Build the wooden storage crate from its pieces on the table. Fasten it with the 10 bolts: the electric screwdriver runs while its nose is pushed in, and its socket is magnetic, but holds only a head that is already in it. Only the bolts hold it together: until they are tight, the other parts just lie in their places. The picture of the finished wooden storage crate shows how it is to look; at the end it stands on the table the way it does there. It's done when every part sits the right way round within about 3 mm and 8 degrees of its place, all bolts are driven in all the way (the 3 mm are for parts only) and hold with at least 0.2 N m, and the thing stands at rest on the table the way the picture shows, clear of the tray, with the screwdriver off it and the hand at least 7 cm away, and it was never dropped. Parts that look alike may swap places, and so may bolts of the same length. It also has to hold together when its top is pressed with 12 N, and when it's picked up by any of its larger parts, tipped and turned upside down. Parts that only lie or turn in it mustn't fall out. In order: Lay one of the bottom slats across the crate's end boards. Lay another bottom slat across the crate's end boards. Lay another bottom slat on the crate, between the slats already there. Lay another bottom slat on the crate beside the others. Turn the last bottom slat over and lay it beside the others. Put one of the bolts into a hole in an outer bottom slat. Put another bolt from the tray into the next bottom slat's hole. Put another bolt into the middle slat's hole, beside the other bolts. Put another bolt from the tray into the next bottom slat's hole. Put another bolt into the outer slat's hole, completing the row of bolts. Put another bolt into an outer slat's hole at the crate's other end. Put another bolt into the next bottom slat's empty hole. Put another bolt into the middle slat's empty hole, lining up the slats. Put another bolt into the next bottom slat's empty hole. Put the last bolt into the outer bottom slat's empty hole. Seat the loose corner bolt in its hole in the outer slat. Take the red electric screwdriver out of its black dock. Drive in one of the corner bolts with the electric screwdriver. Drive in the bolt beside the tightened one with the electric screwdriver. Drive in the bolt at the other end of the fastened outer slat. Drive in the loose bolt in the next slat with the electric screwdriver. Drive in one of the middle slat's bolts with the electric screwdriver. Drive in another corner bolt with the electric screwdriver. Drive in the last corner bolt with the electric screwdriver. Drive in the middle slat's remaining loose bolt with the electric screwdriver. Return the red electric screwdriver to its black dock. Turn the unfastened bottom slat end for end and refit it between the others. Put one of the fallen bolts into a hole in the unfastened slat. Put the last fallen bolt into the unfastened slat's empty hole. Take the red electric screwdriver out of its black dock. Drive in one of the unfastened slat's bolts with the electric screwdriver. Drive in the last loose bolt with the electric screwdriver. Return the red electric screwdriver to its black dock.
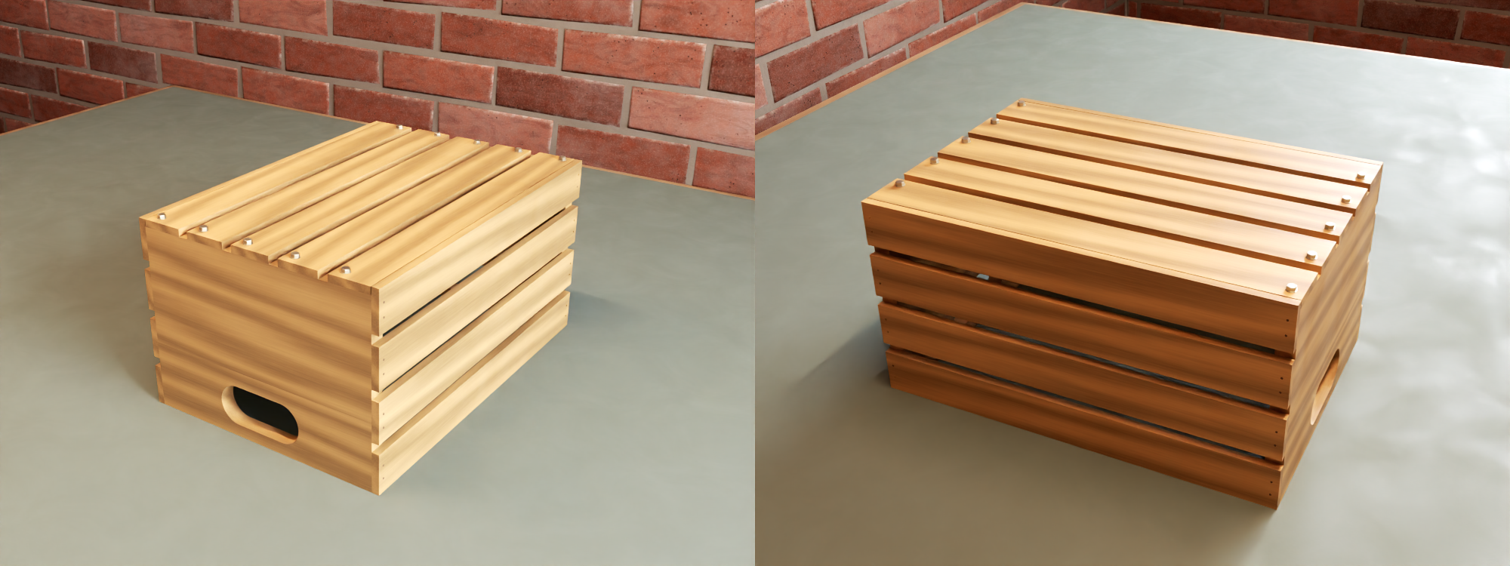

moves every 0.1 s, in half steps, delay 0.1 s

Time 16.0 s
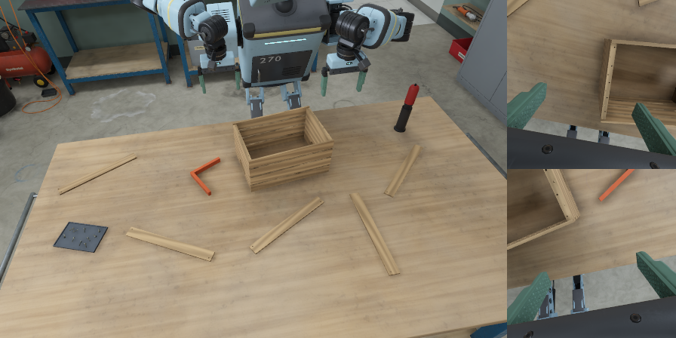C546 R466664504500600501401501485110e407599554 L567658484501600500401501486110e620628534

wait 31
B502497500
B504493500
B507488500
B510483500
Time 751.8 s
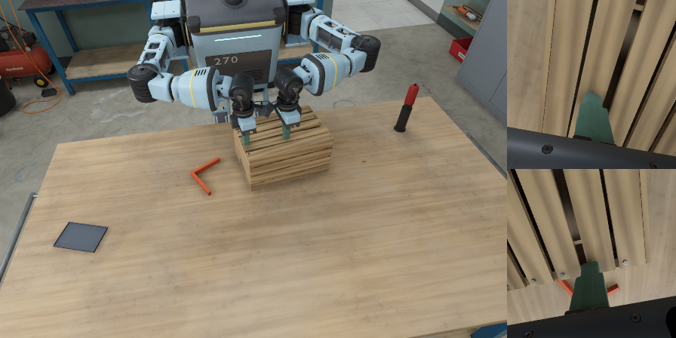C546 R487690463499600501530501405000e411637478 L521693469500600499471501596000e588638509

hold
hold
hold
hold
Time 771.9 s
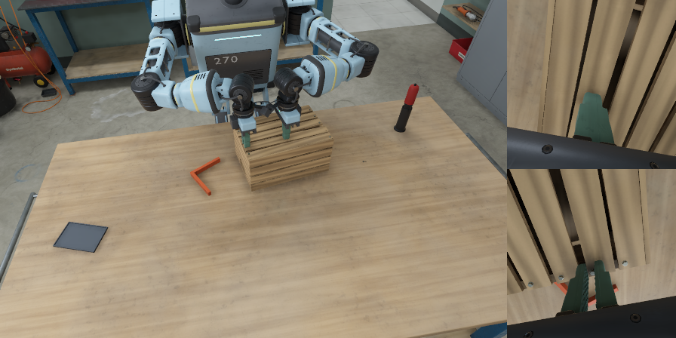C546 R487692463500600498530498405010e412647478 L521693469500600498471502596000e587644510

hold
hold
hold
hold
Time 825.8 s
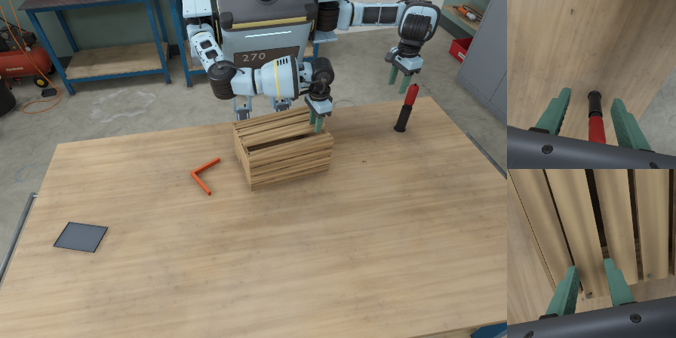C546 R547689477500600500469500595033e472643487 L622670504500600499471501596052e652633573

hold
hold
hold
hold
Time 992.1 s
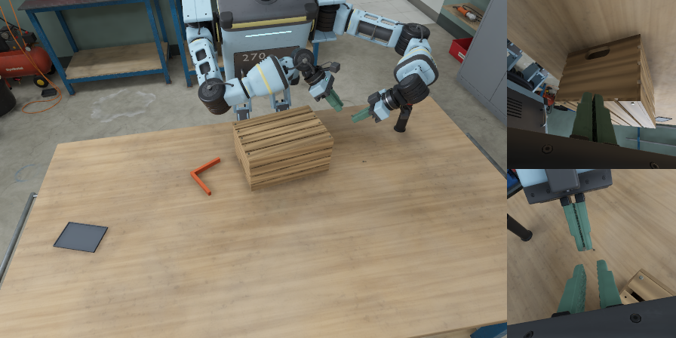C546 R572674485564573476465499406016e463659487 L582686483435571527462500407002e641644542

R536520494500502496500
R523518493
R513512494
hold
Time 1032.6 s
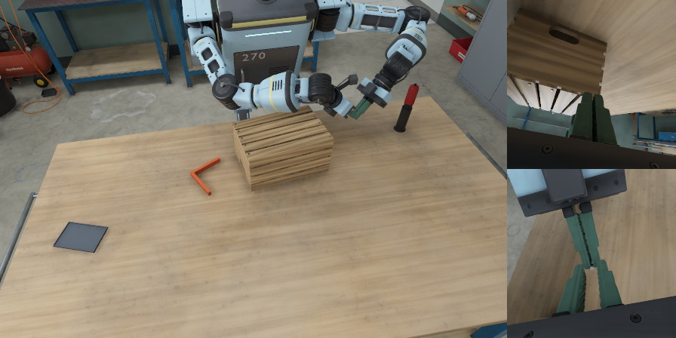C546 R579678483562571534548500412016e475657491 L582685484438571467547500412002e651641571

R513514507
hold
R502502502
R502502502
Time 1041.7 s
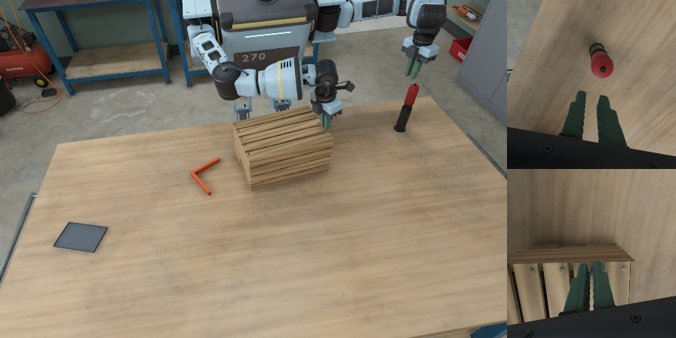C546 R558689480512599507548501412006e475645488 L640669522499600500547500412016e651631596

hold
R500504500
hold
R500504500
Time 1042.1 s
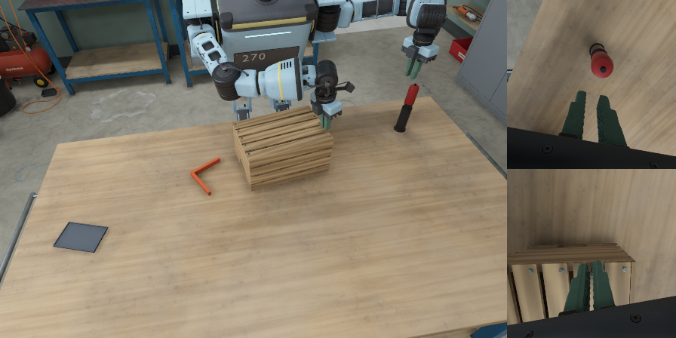C546 R558690480512599507548501412006e475645488 L640669522499600500547500412016e651631596

hold
hold
hold
hold
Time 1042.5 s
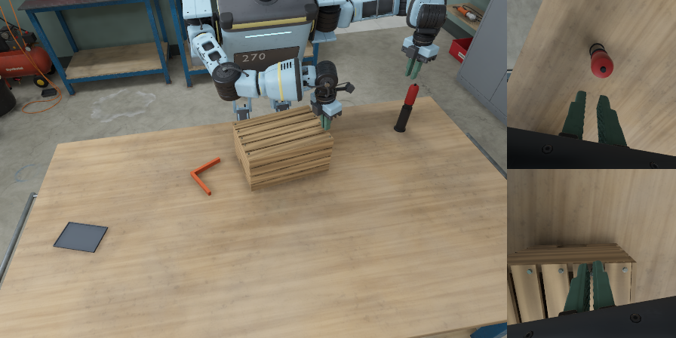C546 R558690480512599507548501412006e475646488 L640669522499600500547500412016e651631596

hold
hold
hold
R500502500e500492502
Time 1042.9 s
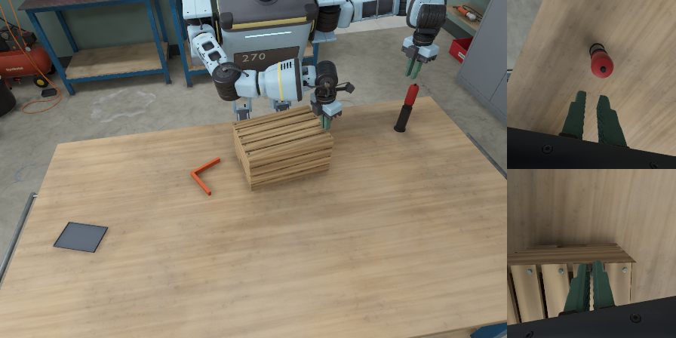C546 R558690480512599507548501412006e475646488 L640669522499600500547500412016e651631596

Le500502500
hold
hold
hold
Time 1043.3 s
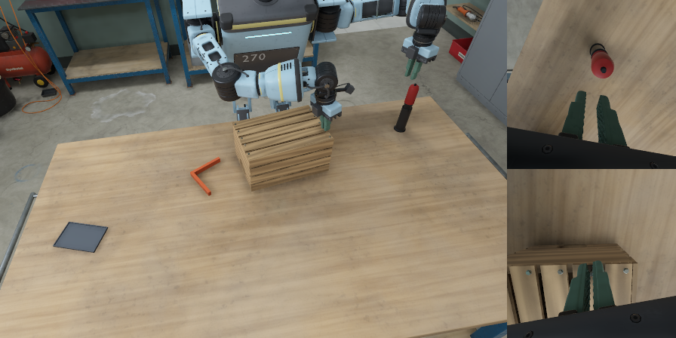C546 R558691480512599507548501412006e475646488 L640670521499600500547500412016e651631596

hold
hold
hold
R500502500
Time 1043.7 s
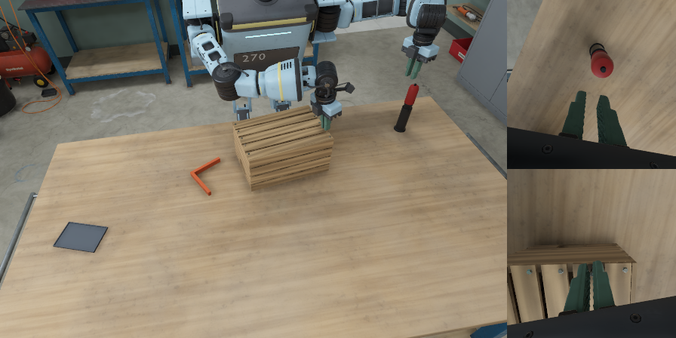C546 R558691480512599507548501412006e475645488 L640669522499600500547500412016e651631596

hold
R500502500
hold
hold
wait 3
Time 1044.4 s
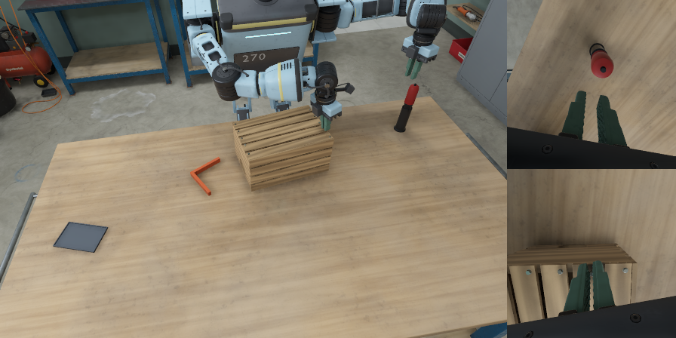C546 R558691480512599507548501412006e475646488 L640669522499600500547500412016e651631596

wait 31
R500502500
hold
R500502500500500500515
R500502500500500500510
hold
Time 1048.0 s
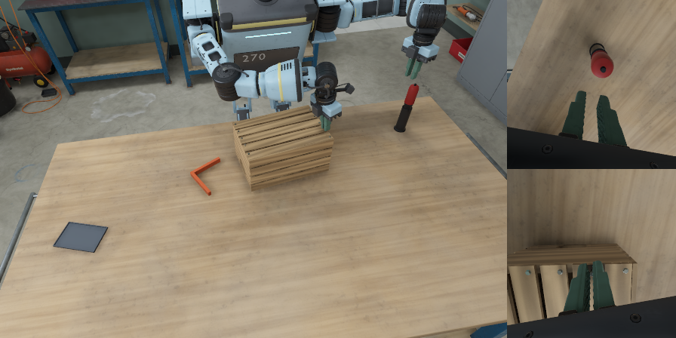C546 R558691480512599507548501412006e475646488 L640669522499600500547500412016e651631596

R500500500
R498496500500500500536
R496478500
R486460500
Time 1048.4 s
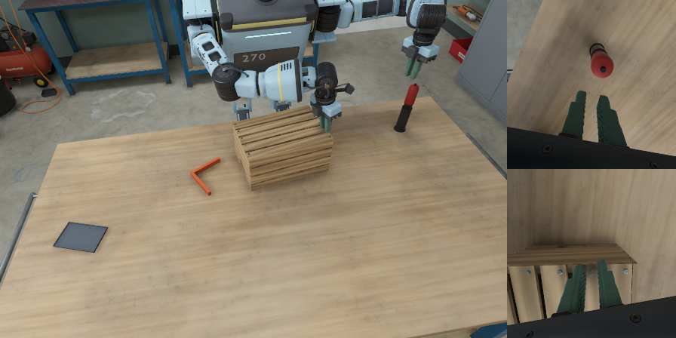C546 R558691480512599507548501412017e475646488 L640669522499600500547500412016e651631596

R453460495500500502500e458478485
R419472493498500504500
R400480492 L498500500
R394486492500500504500
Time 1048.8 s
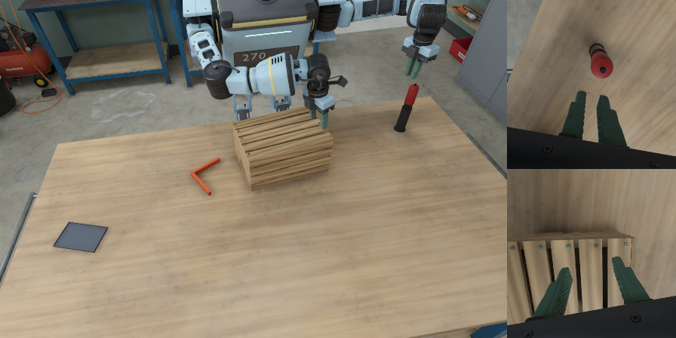C546 R548683480511599506548500412052e466642485 L640669522499600500547500412016e651630596

R394486492498500504500
R394486492498500504500e405492493
R394486492500500504500
R394488492500500504500
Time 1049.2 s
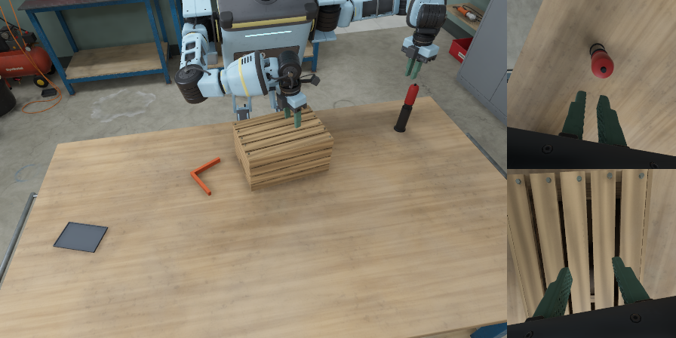C546 R525680478509599505548500412052e444642482 L640669522499600500547500412016e651630596

R394488492500500504500
R394488492498500504500
R394488492498500504500
R394488492501500506500e411488529
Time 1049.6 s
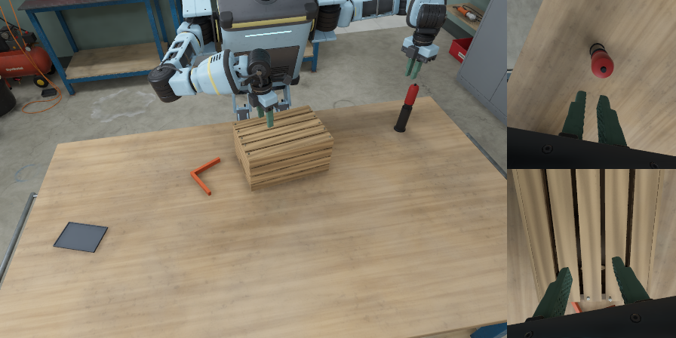C546 R502677476507600504548500412052e423642484 L640669522499600500547500412016e651630596

R394486490498500504500
R394486492498500504500
R395488494500500504500
R396486492498500504500
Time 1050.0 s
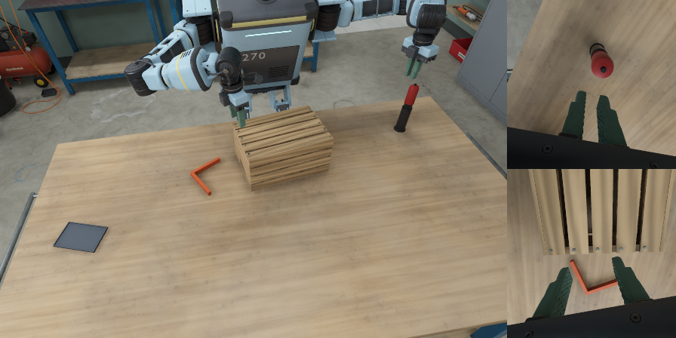C546 R478674474504600503548501412052e403640492 L640669522499600500547500412016e651630596

R396486492498500504500
R396484492498500504500e432484556
R398486492498500504500 Le502508496
R405488493498500504500
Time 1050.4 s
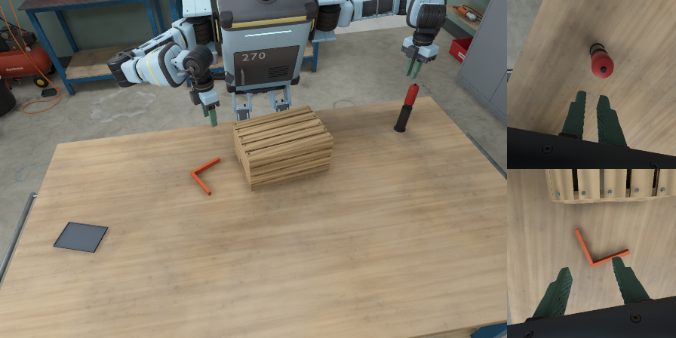C546 R458672473502600502548501412052e387638504 L640669522499600500547500412016e651630596

R425492497
R449492498
R476498499500500502500
hold
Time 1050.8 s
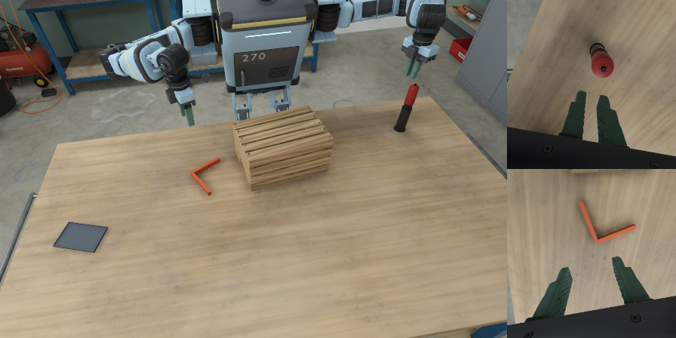C546 R439669472500600501548501412052e378637514 L640669522499600500547500412016e651631596

hold
R500500500
hold
B500497500
B500491500
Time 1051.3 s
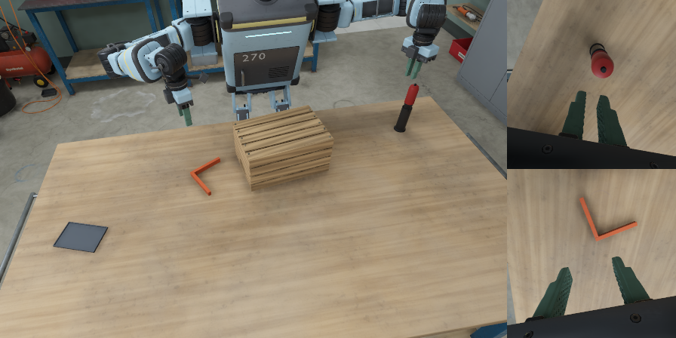C546 R437669472499600501548501412052e377637514 L640669522499600500547500412016e651631596

B500483500
B500476500
B500472500
B500469500
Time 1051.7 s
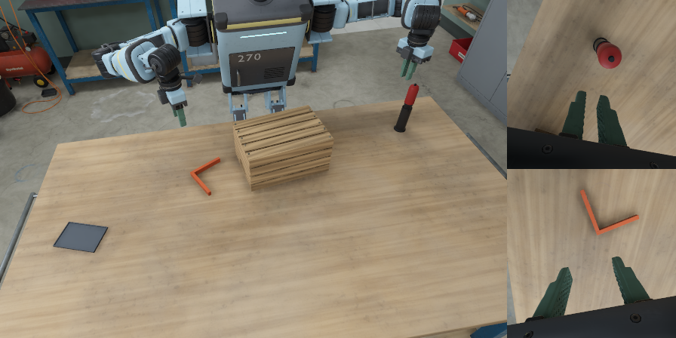C546 R431669471499600501548501412052e371637513 L633670521499600500547501412016e644631595

B500468500
B500469500
B499472500
B499477500
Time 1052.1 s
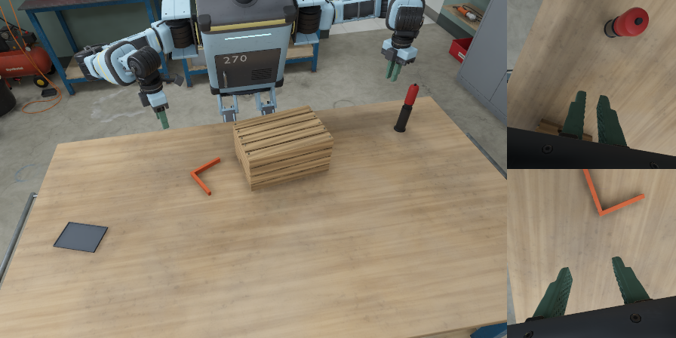C546 R419669469499600501548501412052e357637511 L621669519499600500547500412016e631631593

B500484500
B500491500
hold
hold
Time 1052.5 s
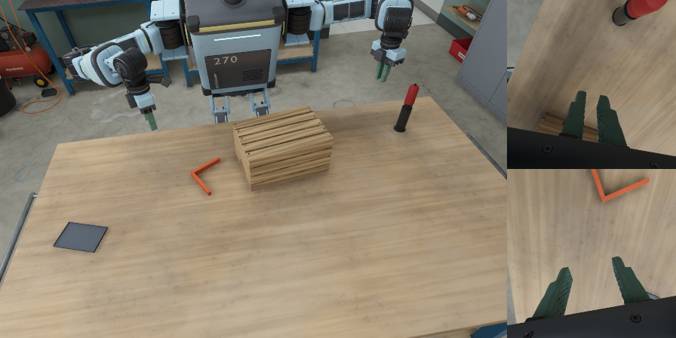C546 R409669468500600501548501412052e349637510 L611669518499600500547500412016e623631592

hold
hold
hold
hold
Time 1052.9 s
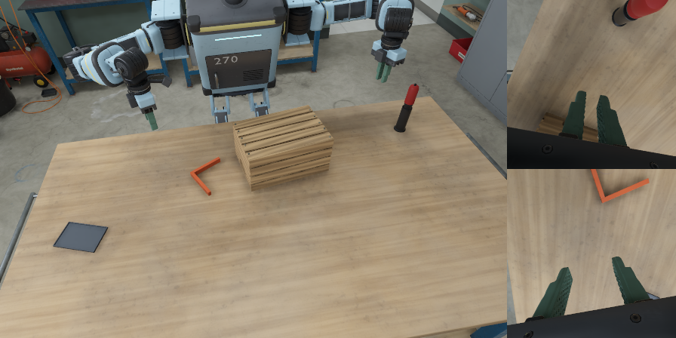C546 R410669468499600501548501412052e350637510 L612669518499600500547500412016e623631592

hold
hold
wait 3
L500500500500500500540
L512500503500500500540
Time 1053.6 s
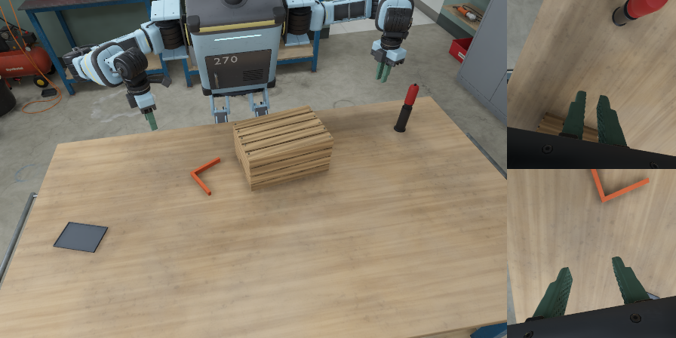C546 R409669468499600501548501412052e349637510 L612669518499600500547500412016e623631592

L533500504500500500539
L557498507
L580498511
L594496513
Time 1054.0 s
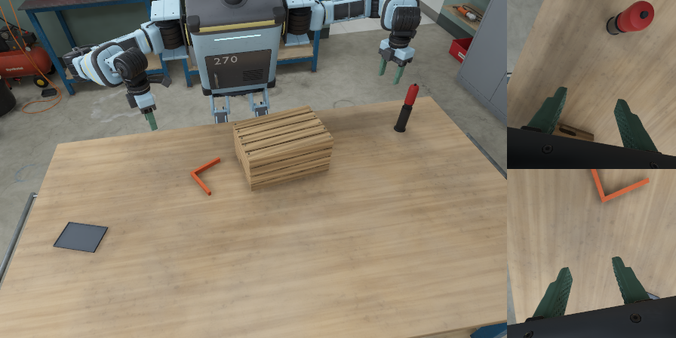C546 R409669468499600501548501412052e349637510 L621669519499600500547501412061e623631594

L598496513
L594502513
L588510512502500498500
L563520509
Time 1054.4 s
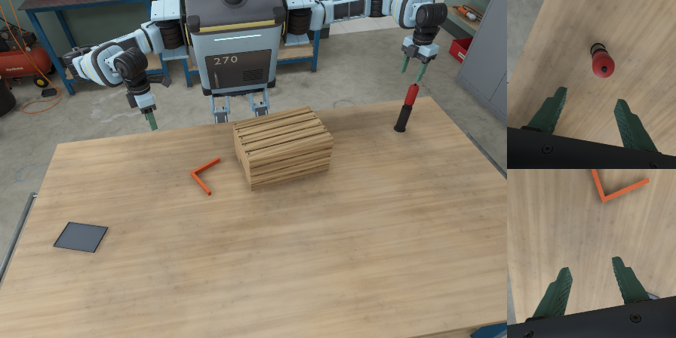C546 R409669468499600501548501412052e349637510 L642669522499600500547501412061e622630595

L531530504
L510526501
hold
hold
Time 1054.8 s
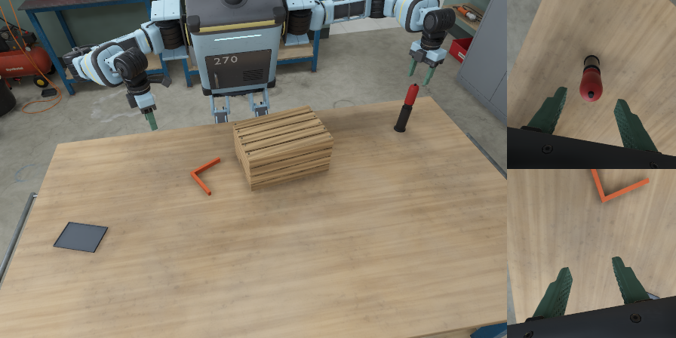C546 R409669468499600501548501412052e349637510 L649674523500600501547501412061e622630594

hold
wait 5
L500502500
L498516498
L496536498
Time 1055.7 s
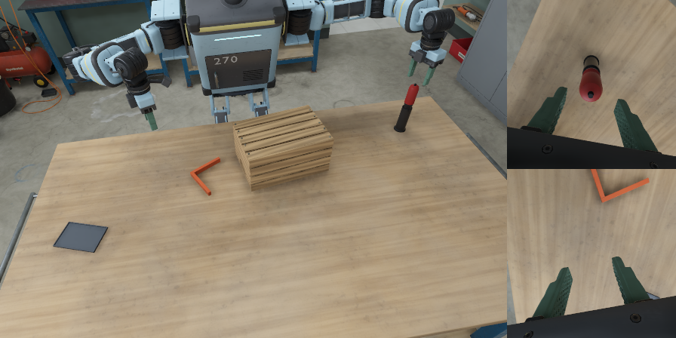C546 R409669468499600501548501412052e349637510 L648675523500600501547501412061e622630594

L498552498
L500558500
L500554500
L498542500
